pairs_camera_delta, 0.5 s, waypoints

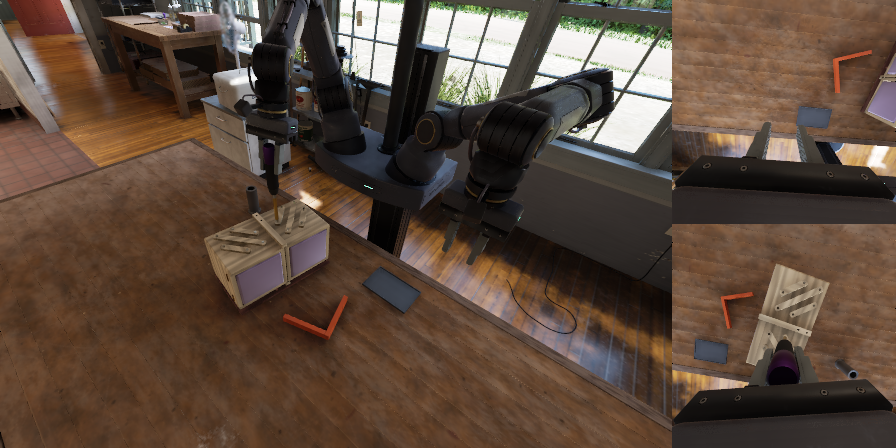R -157 -139 727, -13 85 51, -90 -32 30, 29. L 225 49 544, -5 76 65, -76 -45 47, 36. Base. Camera 725, 5 -76 -65

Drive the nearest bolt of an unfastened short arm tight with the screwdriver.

R: position x=+2 y=+2 z=+4 grip=-10 | L: position x=+0 y=+0 z=+0 rotation rx=-0.1 ry=+0.0 rz=+0.0 | base forward=+0 left=+0 turn_left=+0.0
